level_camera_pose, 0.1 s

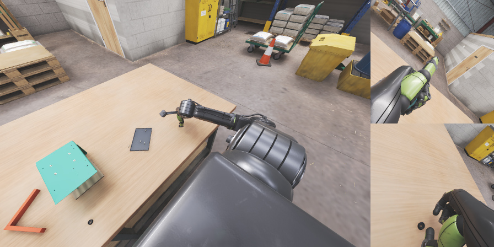R -28 567 496, 0 100 0, -19 0 98, 15, tips 17 26 106, 17 68 108, 7 44 74, -10 40 66, -21 39 60. L -569 242 101, 23 12 97, 97 -2 -23, 0, tips 65 -96 80, 22 -36 65, 5 -34 70, -11 -34 72, -28 -40 76. Base. Head -49 49. Camera 1364, 0 76 65, 100 0 0
R493642374500600500481500598015t500500500i500500500m500500500r500500500l500500500 L358560275523512597597498477000t500500500i500500500m500500500r500500500l500500500 B500500500 E500500

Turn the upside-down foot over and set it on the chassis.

R493642374500600500481500598013t500502500i500498500r500499500 L358560275523513596597498477000i500499497m500498493r500499495l500500498 E501500
